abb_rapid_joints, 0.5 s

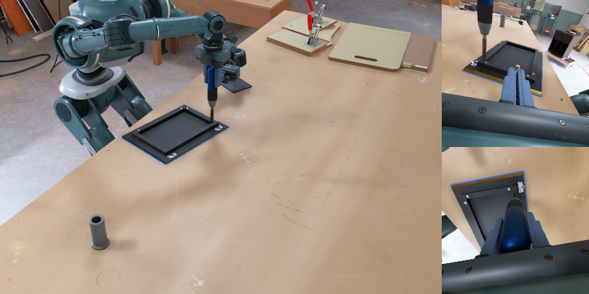R joints 116 19 -106 79 -65 88 -24, 503 -73 196, 0 -1 -100, 99 -17 0, 35. L joints 33 51 -46 103 -42 53 -84, 417 84 92, -1 -99 -11, -100 1 -2, 2. Torso joints 269. Base. Camera 1247 -1395 991, -39 72 -58, 88 48 2
T_ROB_R: MoveAbsJ [115.6,18.7,-106.5,79.3,-65.3,88.1,-23.7], vmax, fine, tool0;
T_ROB_R: g_MoveTo 35.0;
T_ROB_L: MoveAbsJ [32.6,51.1,-45.8,103.0,-41.5,53.4,-84.3], vmax, fine, tool0;
T_ROB_L: g_MoveTo 1.7;
Set_torso [269.3];
Set_base [0.0,0.0,0.0];

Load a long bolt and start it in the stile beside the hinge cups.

T_ROB_R: MoveAbsJ [115.6,18.8,-106.3,79.3,-65.2,88.2,-23.8], vmax, fine, tool0;
T_ROB_R: g_MoveTo 0.0;
T_ROB_L: MoveAbsJ [29.8,47.6,-44.3,101.3,-38.7,52.5,-87.5], vmax, fine, tool0;
T_ROB_L: g_MoveTo 0.0;
Set_base [0.0,-0.1,0.0];
